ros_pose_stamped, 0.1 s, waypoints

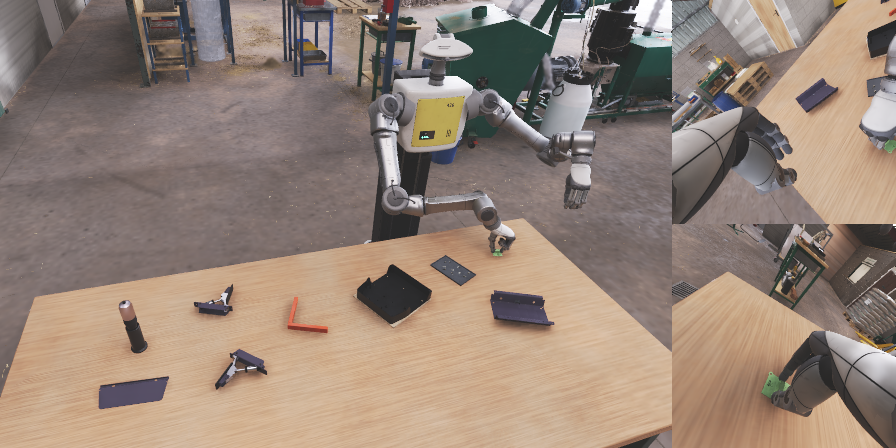R 550 132 777, 0 0 -100, 26 97 0, 9, tips 16 33 135, 17 67 136, 7 49 68, -11 47 60. L 611 328 1017, 0 0 -100, -90 43 0, 22, tips 15 -32 134, 25 -70 135, 7 -70 135, -12 -70 132. Base. Camera 1694 -943 1892, -77 25 -58, 28 96 4
right_pose: {position: {x: 0.5501, y: 0.1319, z: 0.7771}, orientation: {x: 0.130, y: 0.992, z: -0.001, w: 0.000}}
right_gripper: {position: 0.0086}
right_thumb: {thumb_x: 0.0157, thumb_y: 0.0332, thumb_z: 0.1346}
right_index: {index_x: 0.0166, index_y: 0.0672, index_z: 0.1359}
right_middle: {middle_x: 0.0074, middle_y: 0.0489, middle_z: 0.0677}
right_ring: {ring_x: -0.0109, ring_y: 0.0469, ring_z: 0.0601}
left_pose: {position: {x: 0.6114, y: 0.3282, z: 1.0169}, orientation: {x: -0.535, y: 0.845, z: 0.001, w: 0.000}}
left_gripper: {position: 0.0216}
left_thumb: {thumb_x: 0.0154, thumb_y: -0.0317, thumb_z: 0.1344}
left_index: {index_x: 0.0249, index_y: -0.0695, index_z: 0.1353}
left_middle: {middle_x: 0.0066, middle_y: -0.0696, middle_z: 0.1353}
left_ring: {ring_x: -0.0117, ring_y: -0.0702, ring_z: 0.1316}
base: {forward: 0.0000, left: 0.0000, turn_left: 0.000}

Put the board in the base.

right_pose: {position: {x: 0.5501, y: 0.1325, z: 0.7968}, orientation: {x: 0.130, y: 0.992, z: 0.000, w: 0.000}}
right_gripper: {position: 0.0000}
right_thumb: {thumb_x: 0.0167, thumb_y: 0.0471, thumb_z: 0.1308}
right_index: {index_x: 0.0187, index_y: 0.0537, index_z: 0.1315}
right_middle: {middle_x: 0.0074, middle_y: 0.0489, middle_z: 0.0676}
right_ring: {ring_x: -0.0116, ring_y: 0.0463, ring_z: 0.0598}
left_pose: {position: {x: 0.6115, y: 0.3283, z: 1.0168}, orientation: {x: -0.535, y: 0.845, z: 0.001, w: 0.001}}
left_gripper: {position: 0.0217}
left_thumb: {thumb_x: 0.0155, thumb_y: -0.0314, thumb_z: 0.1343}
left_index: {index_x: 0.0251, index_y: -0.0698, index_z: 0.1353}
left_middle: {middle_x: 0.0066, middle_y: -0.0692, middle_z: 0.1353}
left_ring: {ring_x: -0.0117, ring_y: -0.0703, ring_z: 0.1316}
base: {forward: -0.0002, left: -0.0002, turn_left: 0.000}
